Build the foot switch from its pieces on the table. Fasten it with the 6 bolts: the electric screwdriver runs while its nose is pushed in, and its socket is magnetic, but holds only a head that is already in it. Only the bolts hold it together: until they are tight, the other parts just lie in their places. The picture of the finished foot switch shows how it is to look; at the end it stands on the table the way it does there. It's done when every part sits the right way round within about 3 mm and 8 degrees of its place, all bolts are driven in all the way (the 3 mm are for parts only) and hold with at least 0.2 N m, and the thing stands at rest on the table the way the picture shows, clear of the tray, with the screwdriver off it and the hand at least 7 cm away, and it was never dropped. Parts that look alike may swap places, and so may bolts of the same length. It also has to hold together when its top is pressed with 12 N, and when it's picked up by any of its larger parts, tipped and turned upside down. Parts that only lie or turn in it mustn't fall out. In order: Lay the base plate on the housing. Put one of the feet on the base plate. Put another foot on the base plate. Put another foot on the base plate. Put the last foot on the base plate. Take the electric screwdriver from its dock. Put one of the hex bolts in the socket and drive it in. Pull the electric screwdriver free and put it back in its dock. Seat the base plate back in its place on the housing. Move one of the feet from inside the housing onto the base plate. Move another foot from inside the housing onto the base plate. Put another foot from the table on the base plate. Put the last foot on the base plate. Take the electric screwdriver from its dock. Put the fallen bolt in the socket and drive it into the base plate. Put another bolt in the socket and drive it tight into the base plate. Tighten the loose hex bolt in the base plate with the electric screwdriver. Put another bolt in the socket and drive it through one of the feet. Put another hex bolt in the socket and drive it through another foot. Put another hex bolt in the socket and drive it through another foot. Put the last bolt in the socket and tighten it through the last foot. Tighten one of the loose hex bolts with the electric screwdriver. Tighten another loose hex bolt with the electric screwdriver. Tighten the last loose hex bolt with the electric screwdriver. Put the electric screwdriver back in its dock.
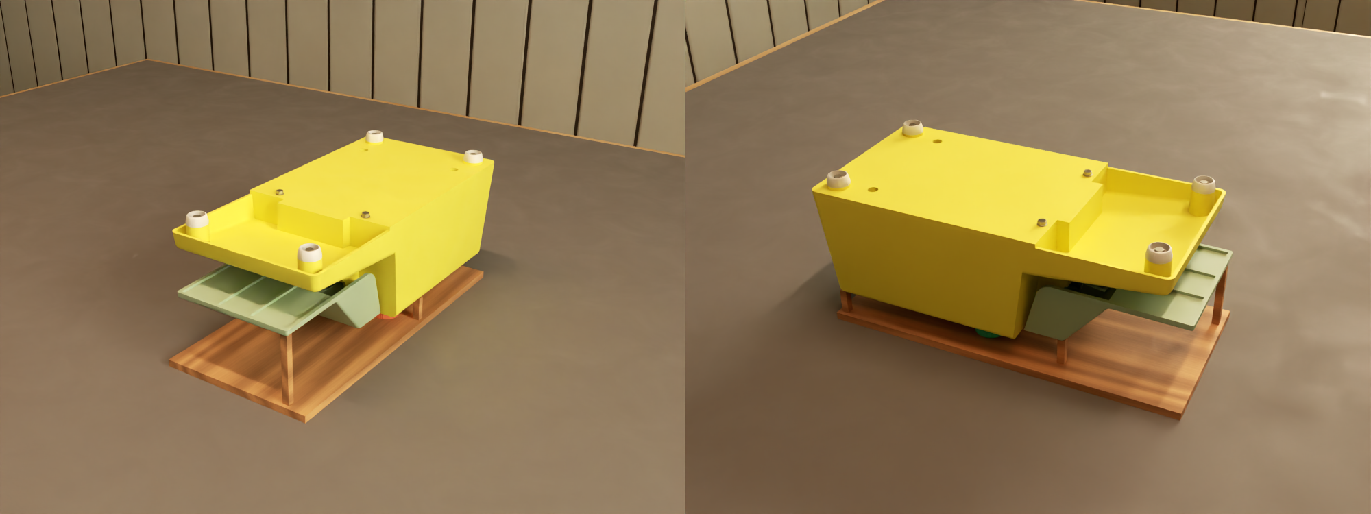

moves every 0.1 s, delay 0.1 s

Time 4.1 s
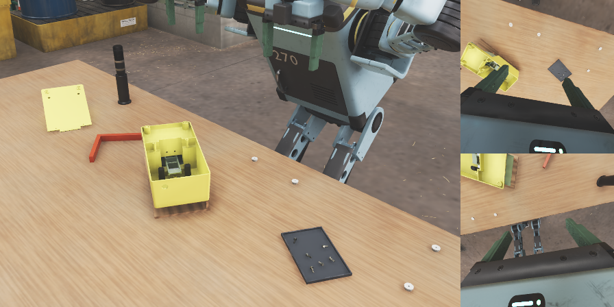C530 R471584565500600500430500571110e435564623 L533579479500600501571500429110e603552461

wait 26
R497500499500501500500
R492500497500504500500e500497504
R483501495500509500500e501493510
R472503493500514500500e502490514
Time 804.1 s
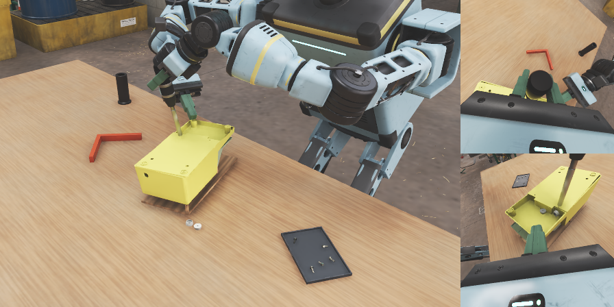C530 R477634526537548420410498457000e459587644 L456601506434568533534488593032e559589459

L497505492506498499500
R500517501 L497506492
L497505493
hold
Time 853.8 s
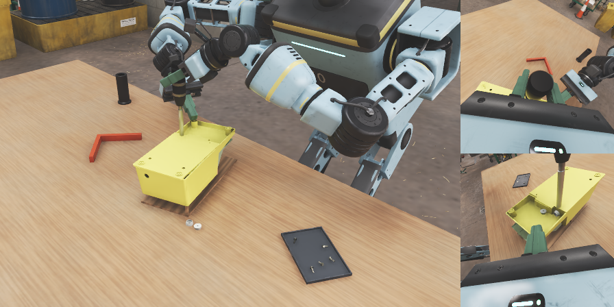C530 R478634525537549421410498457000e459588643 L464600507421553531534497594033e566605454

hold
hold
hold
hold
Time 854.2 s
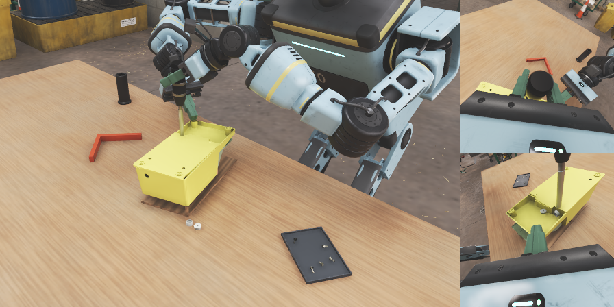C530 R478634525537549421410498457000e459588643 L464600507421553531534497594033e566605454

hold
hold
hold
hold
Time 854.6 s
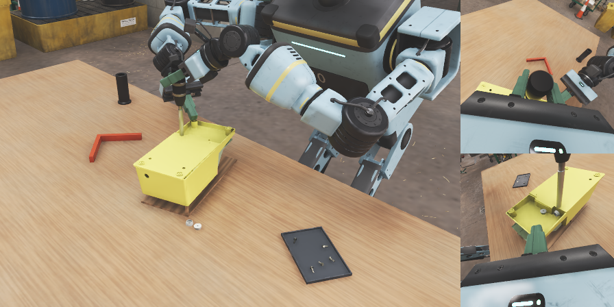C530 R478634525537549421410498457000e459588643 L463600507421553531534497594033e566605454

hold
hold
hold
hold
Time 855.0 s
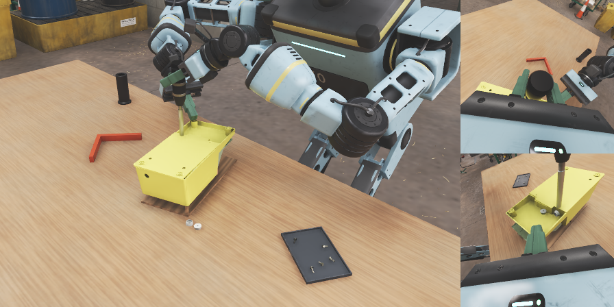C530 R478634525537549421410498456000e459588643 L463600507421553531534496594033e566605454

L499502500
L498500500
hold
hold
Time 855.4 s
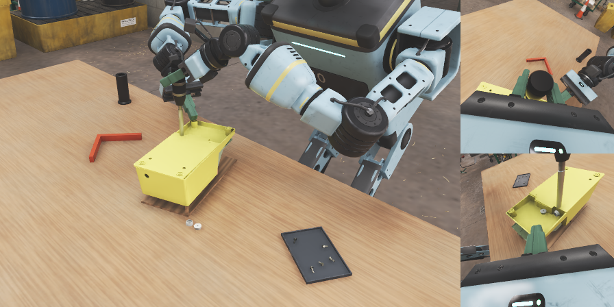C530 R478634525537549421410498456000e459588643 L463599507421553531534497594033e566605455

hold
hold
hold
hold
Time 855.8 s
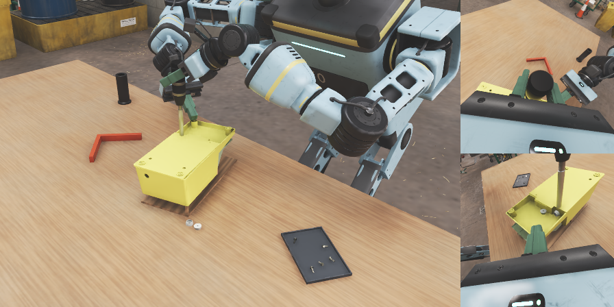C530 R478634525537549421410498456000e459588643 L463599507421553531534497594033e566605455

L499500499
hold
L499500499497500500500
L499500499496500500500
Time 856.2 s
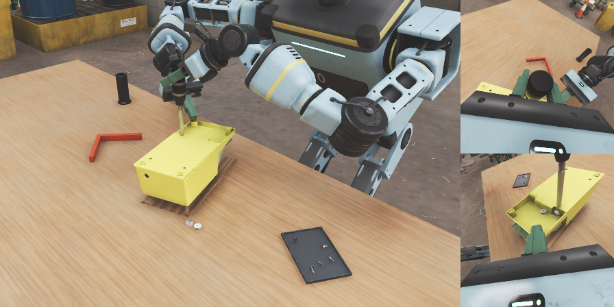C530 R478634525537549421410499456000e459588643 L463600507421553531534497594033e566605455

hold
L499498499
hold
hold
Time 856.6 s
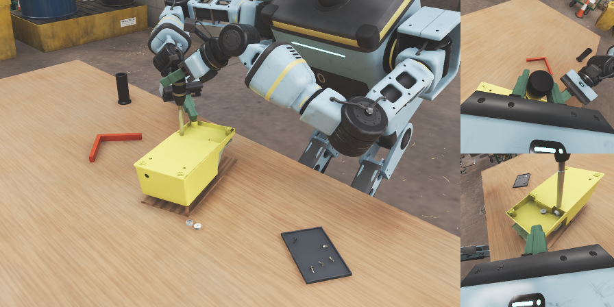C530 R478634525537549421410499456000e459588643 L463600507421554530534497594033e566605455

hold
hold
hold
hold
